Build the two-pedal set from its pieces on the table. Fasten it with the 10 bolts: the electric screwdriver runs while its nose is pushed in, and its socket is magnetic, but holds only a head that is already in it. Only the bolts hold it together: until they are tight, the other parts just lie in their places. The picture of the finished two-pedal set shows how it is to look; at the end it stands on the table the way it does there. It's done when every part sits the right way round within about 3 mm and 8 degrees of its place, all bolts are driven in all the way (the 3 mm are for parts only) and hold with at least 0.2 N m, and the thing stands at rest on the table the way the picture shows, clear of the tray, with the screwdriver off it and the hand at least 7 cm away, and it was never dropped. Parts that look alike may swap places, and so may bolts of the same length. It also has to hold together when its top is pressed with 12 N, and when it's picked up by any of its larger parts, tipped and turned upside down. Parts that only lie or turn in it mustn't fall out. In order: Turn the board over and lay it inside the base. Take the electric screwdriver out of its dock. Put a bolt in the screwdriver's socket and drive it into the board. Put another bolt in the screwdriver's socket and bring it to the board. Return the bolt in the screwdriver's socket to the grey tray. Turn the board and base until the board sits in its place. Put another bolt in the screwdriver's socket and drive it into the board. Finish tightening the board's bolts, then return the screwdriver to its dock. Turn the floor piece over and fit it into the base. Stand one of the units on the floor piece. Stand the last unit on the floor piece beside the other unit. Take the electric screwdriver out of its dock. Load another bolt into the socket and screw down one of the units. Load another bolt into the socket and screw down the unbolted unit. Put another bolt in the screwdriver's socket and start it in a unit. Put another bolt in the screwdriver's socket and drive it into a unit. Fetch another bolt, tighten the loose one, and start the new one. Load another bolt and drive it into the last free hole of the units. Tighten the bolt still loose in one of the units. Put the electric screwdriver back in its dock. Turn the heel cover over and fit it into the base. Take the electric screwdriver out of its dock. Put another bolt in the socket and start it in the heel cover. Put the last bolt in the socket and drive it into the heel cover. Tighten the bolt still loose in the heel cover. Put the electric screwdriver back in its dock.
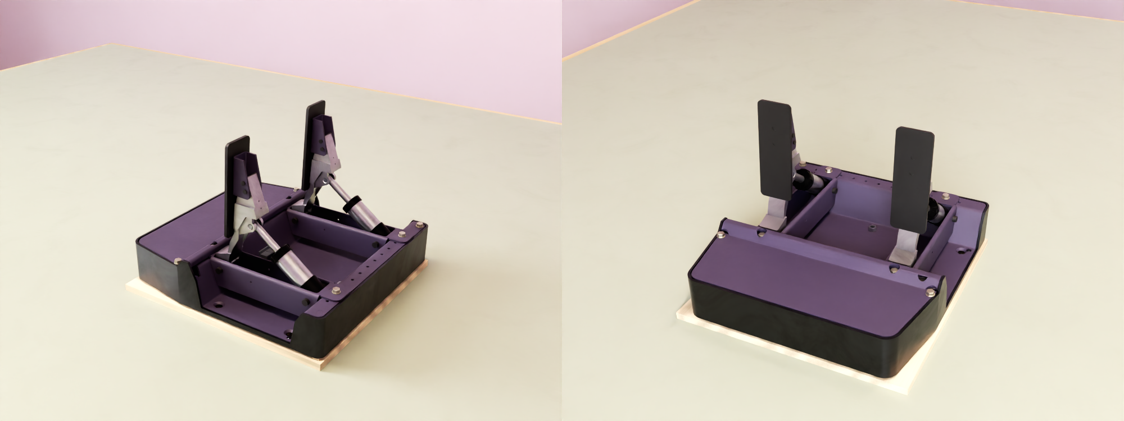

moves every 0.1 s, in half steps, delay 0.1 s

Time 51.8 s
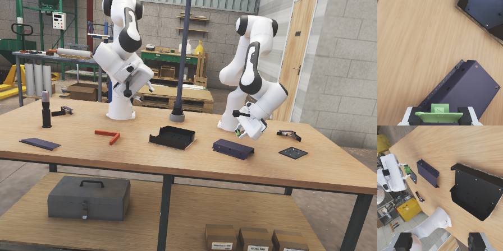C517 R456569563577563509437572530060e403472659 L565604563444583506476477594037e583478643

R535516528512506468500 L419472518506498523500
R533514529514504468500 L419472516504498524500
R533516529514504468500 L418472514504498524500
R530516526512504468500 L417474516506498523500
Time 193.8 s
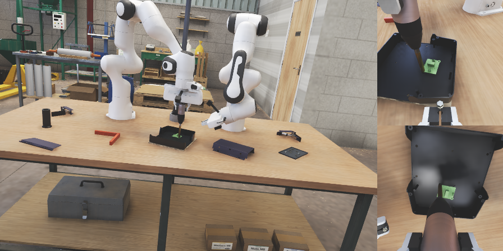C517 R496592601500600501403500523037e419474661 L523610609412544516518500598003e572476649

L449534535503498516500
L458530525501498510500
L469524519
L481516511501500502500
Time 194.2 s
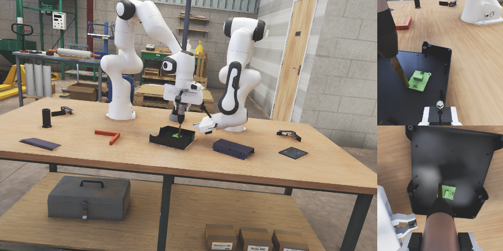C517 R496592601500600501403500523037e419474661 L513617616408535515516500599003e567483638

L489508504
L496504501
hold
L500500500
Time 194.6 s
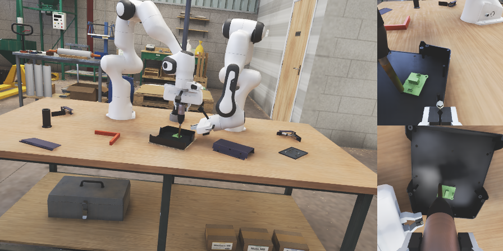C517 R496592601500600501403500523037e419474661 L511619617407535515516500599003e565485635

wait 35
L500502500
hold
L500502500
L500502500
L500504500
